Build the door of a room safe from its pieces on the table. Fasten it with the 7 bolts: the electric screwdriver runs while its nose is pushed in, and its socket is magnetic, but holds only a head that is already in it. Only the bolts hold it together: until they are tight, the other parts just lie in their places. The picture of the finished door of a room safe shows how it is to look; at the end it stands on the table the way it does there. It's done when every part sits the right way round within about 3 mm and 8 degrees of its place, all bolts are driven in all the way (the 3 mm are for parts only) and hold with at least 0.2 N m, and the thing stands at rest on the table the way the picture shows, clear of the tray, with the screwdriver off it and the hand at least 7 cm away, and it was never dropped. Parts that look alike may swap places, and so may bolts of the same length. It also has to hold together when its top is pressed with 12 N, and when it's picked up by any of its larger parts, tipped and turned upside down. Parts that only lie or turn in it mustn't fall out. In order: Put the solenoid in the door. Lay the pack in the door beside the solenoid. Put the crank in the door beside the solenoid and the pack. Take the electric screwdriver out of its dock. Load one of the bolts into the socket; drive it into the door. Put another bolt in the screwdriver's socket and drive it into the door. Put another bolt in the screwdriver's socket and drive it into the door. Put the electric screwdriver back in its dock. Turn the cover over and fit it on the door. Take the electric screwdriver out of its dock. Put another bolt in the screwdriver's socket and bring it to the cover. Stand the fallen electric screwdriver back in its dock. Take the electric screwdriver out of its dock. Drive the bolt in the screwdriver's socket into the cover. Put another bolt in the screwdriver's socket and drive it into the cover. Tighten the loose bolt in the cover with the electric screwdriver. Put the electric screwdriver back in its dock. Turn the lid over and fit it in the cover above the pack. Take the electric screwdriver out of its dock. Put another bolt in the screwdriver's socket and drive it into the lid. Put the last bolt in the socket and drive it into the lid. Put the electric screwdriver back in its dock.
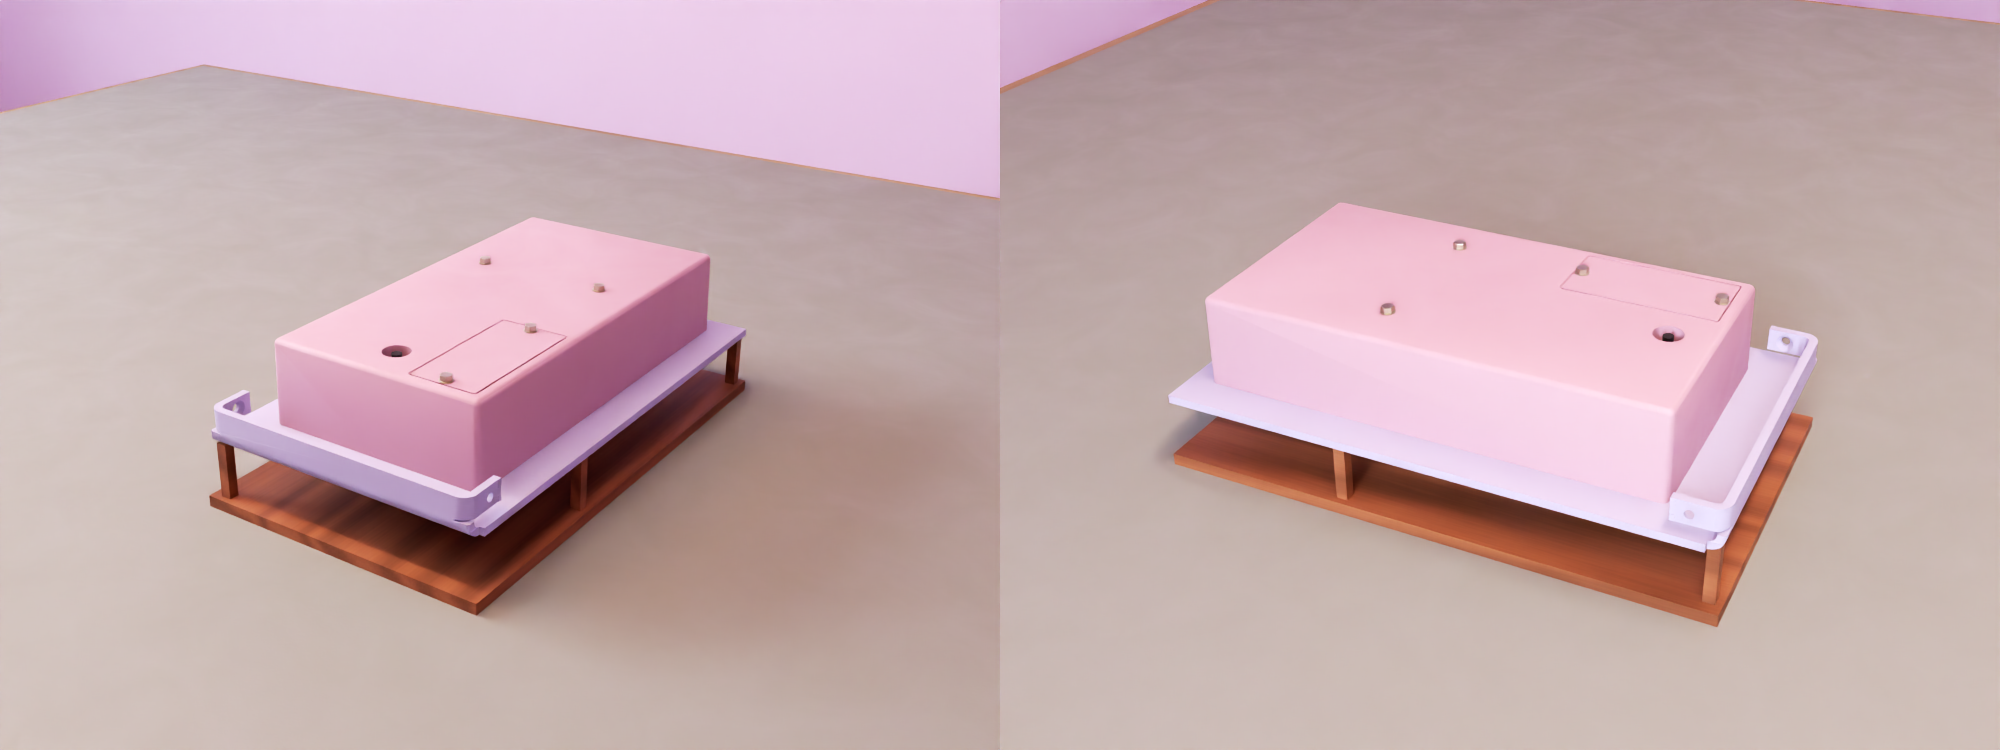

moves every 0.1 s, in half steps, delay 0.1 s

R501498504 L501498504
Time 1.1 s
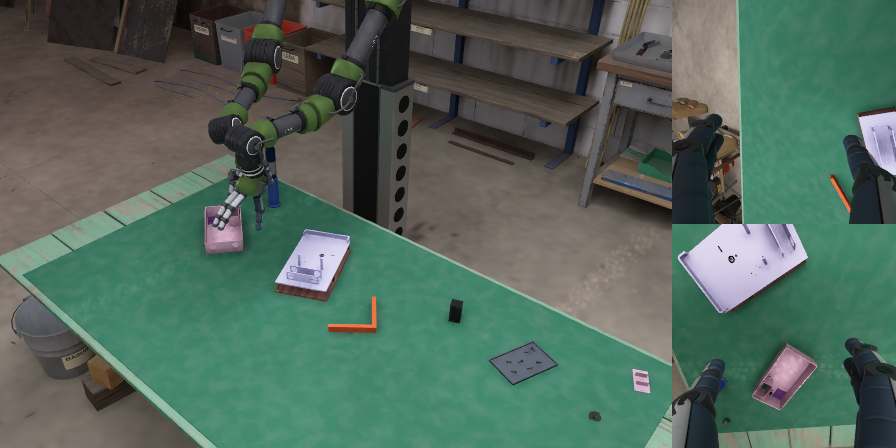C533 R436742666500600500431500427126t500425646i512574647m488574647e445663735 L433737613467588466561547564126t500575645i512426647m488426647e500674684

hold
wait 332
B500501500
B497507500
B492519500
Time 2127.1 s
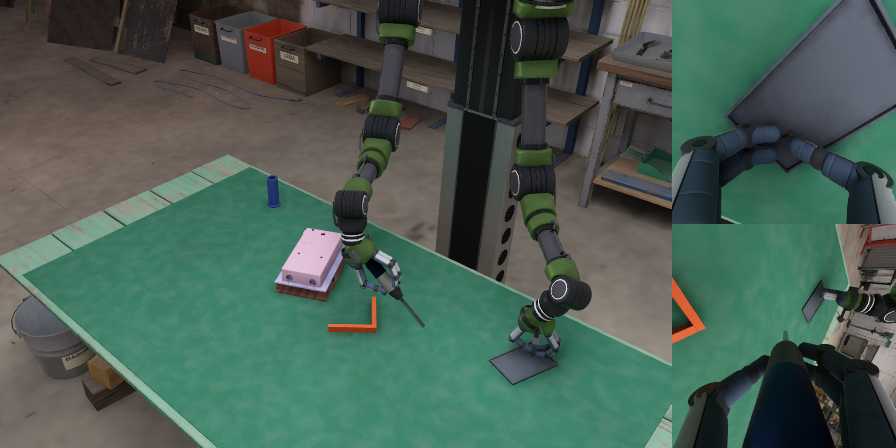C533 R531764579564566460570429495026t500479644i512523646m488521646e533704682 L625805555511599503408509537009t500513629i512488631m488487630e631716628

hold
hold
hold
L502502502500500498500t500502501
hold
Lt500502502
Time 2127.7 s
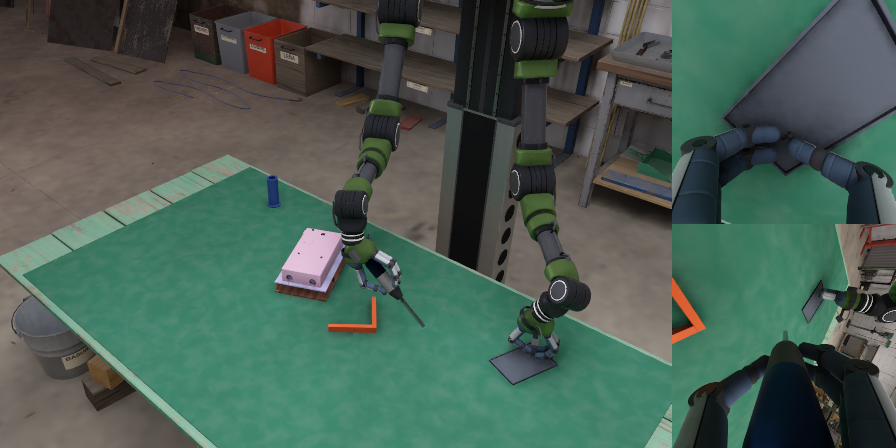C533 R531764579564566460570429495026t500479644i512523646m488521646e533704682 L625806555511599503408509537008t500513628i512488631m488487630e630716628

Lt500502502
hold
hold
Lt500502502
Lt500503503
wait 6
Lt500503503
hold
hold
hold
hold
hold
L501502504t500504503
L501500504t500496501i500505500m500505500
Lt500495500
Lt500495500i500505500m500505500
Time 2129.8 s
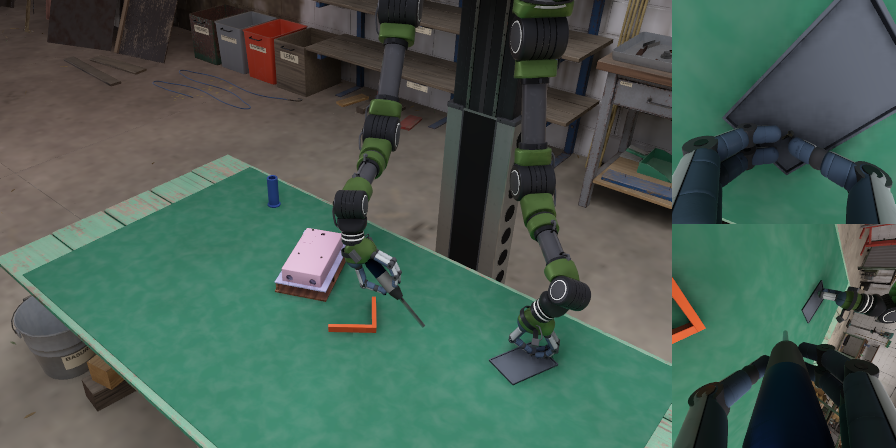C533 R530764578564566460570429494026t500479644i512523646m488521646e533704682 L625805555511599503408509537003t500510630i512491631m488490631e630716628

Lt500495500i500505500m500505500
Lt500499500i500501500m500501500
Lt500496498i500504498m500503499
Lt500493495i500507496m500506497
Lt500490493i500509495m500509495
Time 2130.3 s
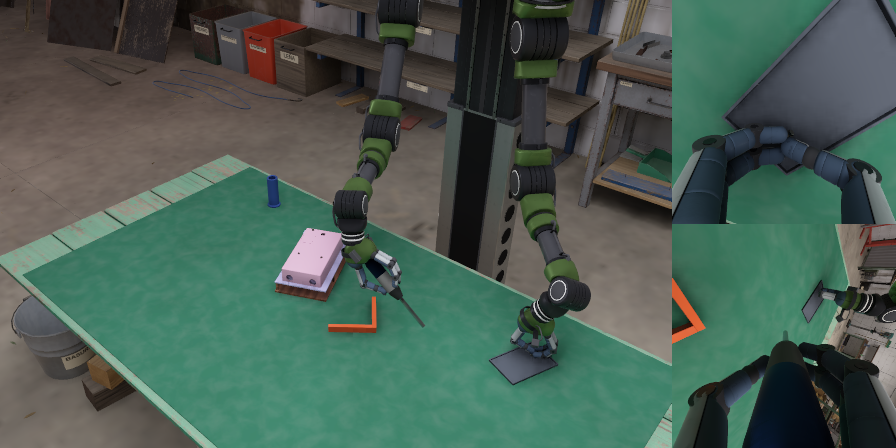C533 R531764578564566460570429494026t500479644i512523646m488521646e533704682 L626806556512599503408510537000t500503627i512497629m488496630e630717628

L500496502t500491494
Lm500506497
Lt500493496i500506497
L499496504
L500494502t500494497m500504498
L499492504t500495497i500505498
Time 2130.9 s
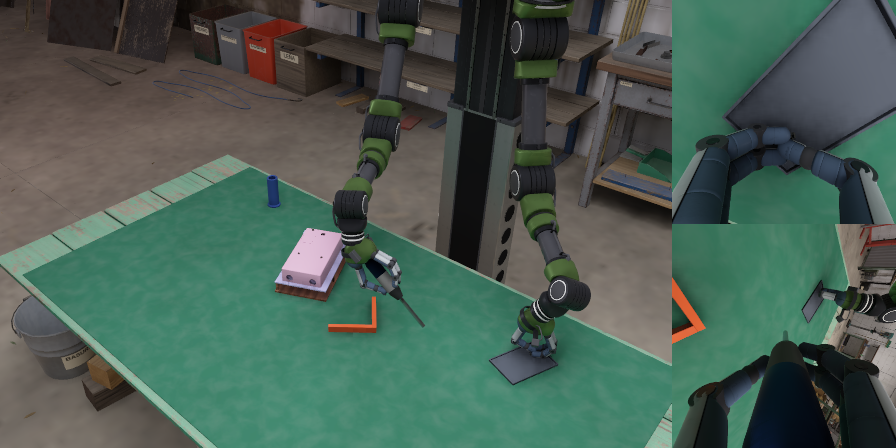C533 R531764578564566460570429494026t500479644i512523646m488521646e533704682 L626805556512599503408510537000t500503627i512497630m488497629e630717628

L500492502t500496498i500504498m500503498
L499492504t500497498i500503498
L500492502m500503498
hold
hold
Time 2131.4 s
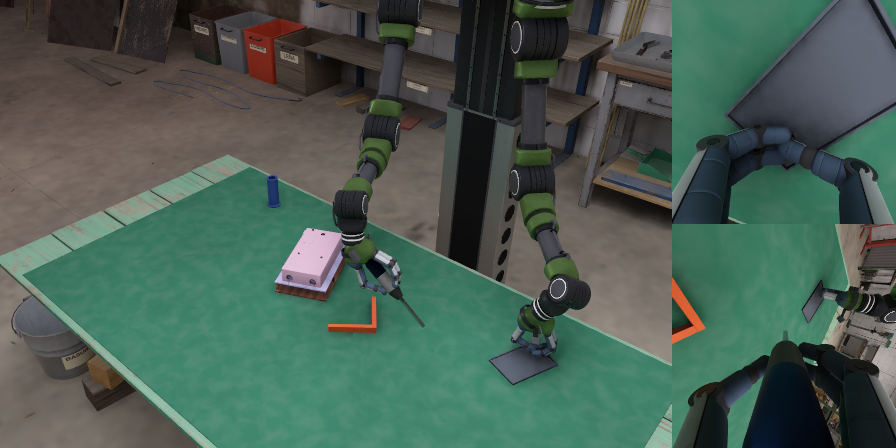C533 R531764578564566460570429494026t500479644i512523646m488521646e533704682 L625804556512599503408510537000t500503628i512497630m488497630e630717629

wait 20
L500496502t500496498
R505490497499494504500 L498486502499500504500t500495497i500504497m500504498
R511482486499488508500 L494470501499502506500
R520466467498480512500 L482458501498504514500
R529454452497472516500 L467452500498506522500i500504498
R535442439497466520500 L453452502497506528500
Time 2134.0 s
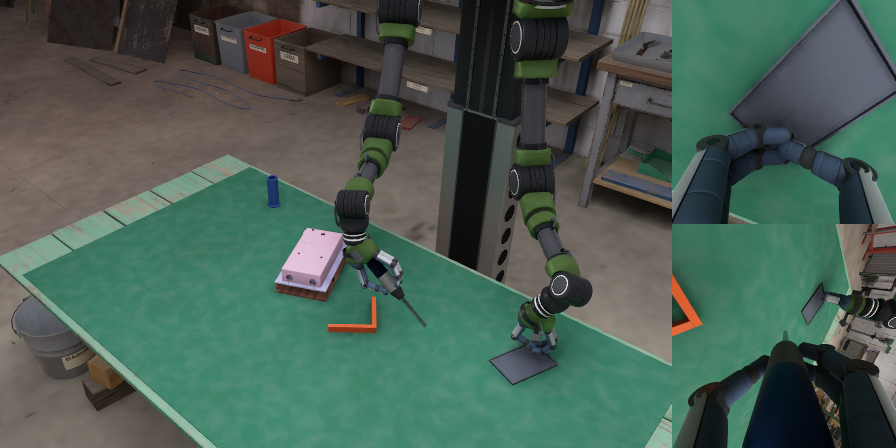C533 R532762575564568464573431500026t500479644i512523646m488521646e533701677 L624800555508600502408506538000t500503628i512497630m488497630e630717630

R540436436496462524500 L443456500496508532500
R540432434494460523500 L439458501496508534500t500496498
R540434434494460523500 L437460501496508534500
R539442440494462521500 L435462501498508534500i500503498m500503498
R540452448497468520500 L435464499498508534500t500497498
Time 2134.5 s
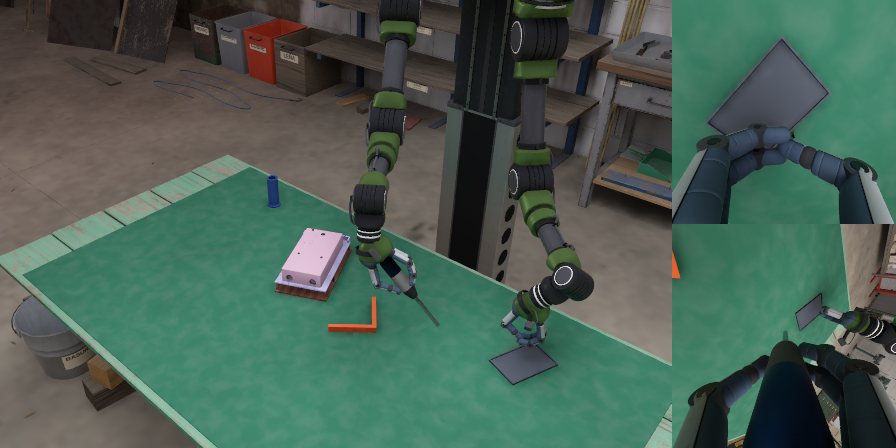C533 R541750561560577479579444524026t500479644i512523646m488521646e536688662 L611791555484599500411486543000t500503628i512497630m488497630e630718631

R535470462497476516500 L433464498496508534500i500502498
R531486475498484510500 L435464499496508534500
R520498489 L435466499496508534500i500503498
R513500498 L435468499496508534500m500504498
R504498503 L433470498496508534500t500496498
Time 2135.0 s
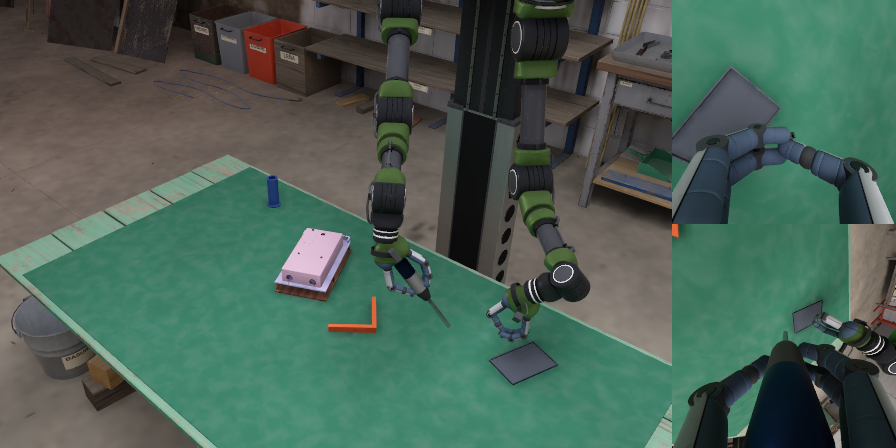C533 R546747556557581485580450533026t500479644i512523646m488521646e539678655 L599785554465594500418469548000t500503628i512497630m488496630e630717630

L433470498496508534500
L431470498496508534500t500497498
L431470498498508534500m500503498
L433472498498506532500
L437476499497506530500
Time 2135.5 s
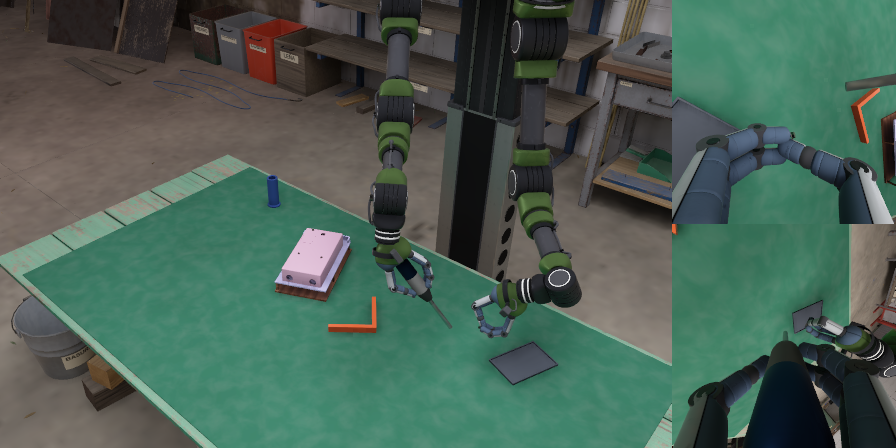C533 R546747555557581485580450534026t500479644i512523646m488521646e539678655 L585780553445583500429453553000t500503628i512497630m488496630e628716626

L443484500497506528500
L451492499496506524500
L463500502
L473508503498502510500
L483508503
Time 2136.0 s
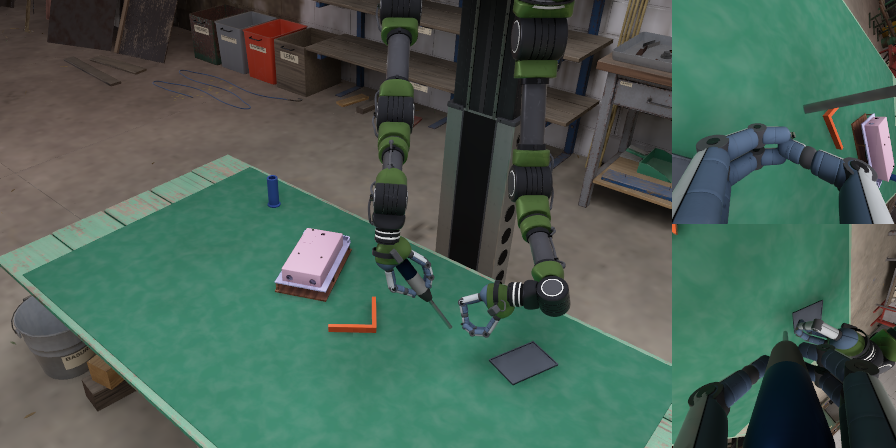C533 R546747555557581485580450534026t500479644i512523646m488521646e539678655 L575778552432574501440444556000t500503628i512497630m488496630e627715623

hold
hold
hold
hold
hold
hold
hold
hold
hold
hold
hold
hold
hold
hold
hold
hold
hold
hold
hold
hold
hold
hold
Ri500482494
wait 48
Rm500488497
hold
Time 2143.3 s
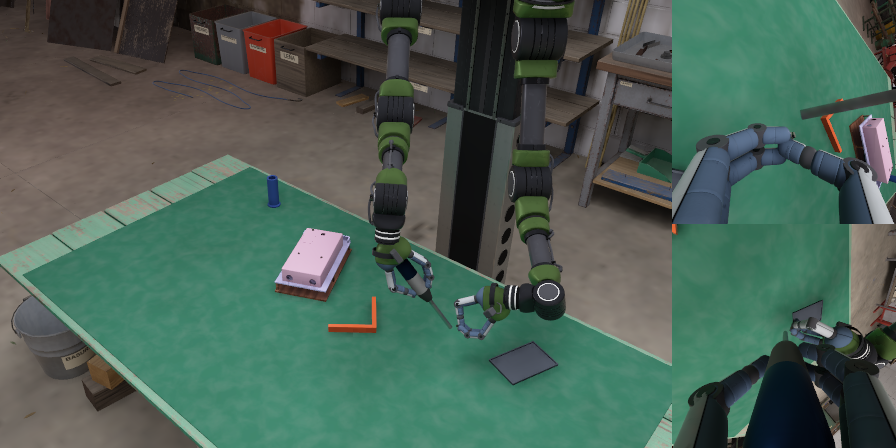C533 R546747555557581485580450534026t500479644i512523646m488521646e539678655 L573779552431572501441443557000t500503628i512497630m488496630e627714622

hold
Rm500488496
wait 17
L500496502500500502500
L498498500501502508500
L495498495501504516500
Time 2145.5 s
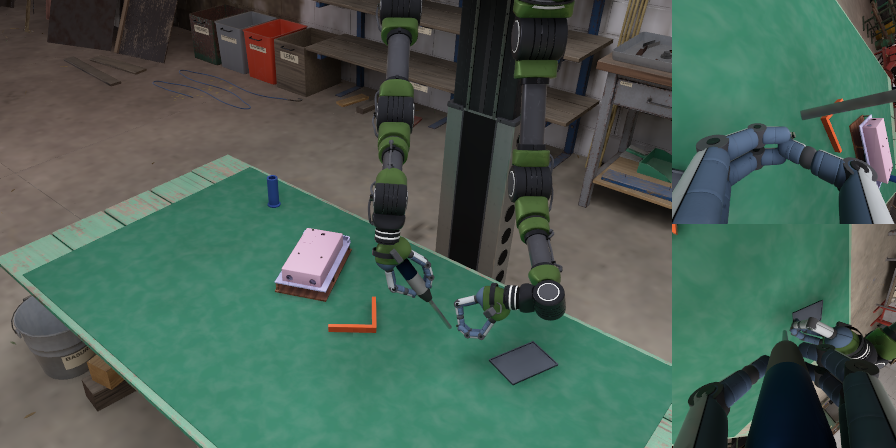C533 R546747555557581485580450534026t500479644i512523646m488521646e539678655 L573779552431572501441443557000t500503628i512497630m488496630e627714621

L491500492502504523500
L490500490502506525500e499472435
L489500492502504523500
L487498494501504518500
L487494496500502512500
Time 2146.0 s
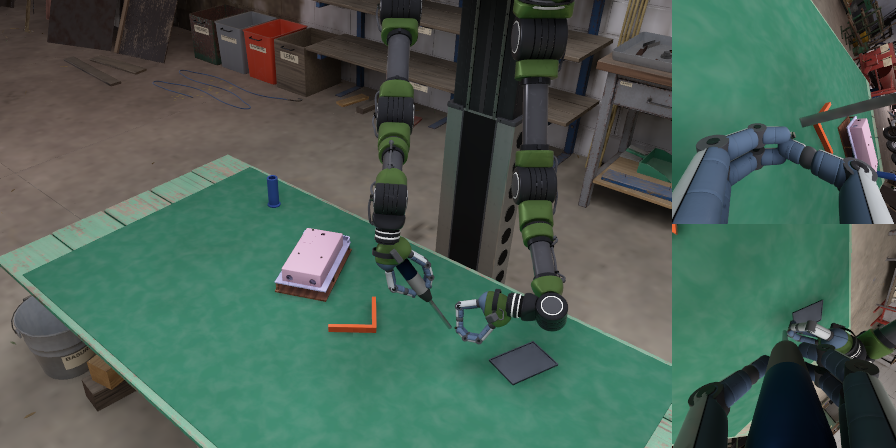C533 R546748555557581485580450534026t500479644i512523646m488521646e539679655 L571779550420560504452433557000t500503628i512497630m488496630e627710611

L486492498
L488492500
L491492503
hold
L497496506
